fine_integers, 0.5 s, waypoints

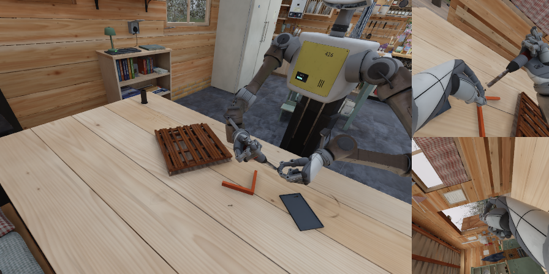R 717 229 316, -6 71 70, 82 43 -37, 0, tips 25 84 119, 25 83 97, 6 39 68, -12 34 64. L 572 238 136, 49 -74 -46, -74 -63 22, 0, tips 19 -45 122, 20 -57 123, 7 -49 69, -11 -46 61. Base. Camera 1104 475 605, -50 -65 -57, -83 55 9
71715,22898,31632,-6987,-4356,-8906,0,2530,8361,11932,2549,8264,9739,588,3903,6778,-1197,3404,6350,57177,23793,13555,21199,-8096,11206,0,1873,-4509,12246,1965,-5653,12332,721,-4851,6897,-1086,-4584,6131,0,0,0

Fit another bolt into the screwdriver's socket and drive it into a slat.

71710,22919,31694,-7013,-4338,-8890,49,2821,9610,10892,2519,7687,9572,597,4102,6472,-1227,3669,6096,57488,23723,13854,21193,-8102,11205,24,2073,-5309,11846,2065,-5053,12032,721,-4851,6797,-1085,-4636,6078,1,-1,-1
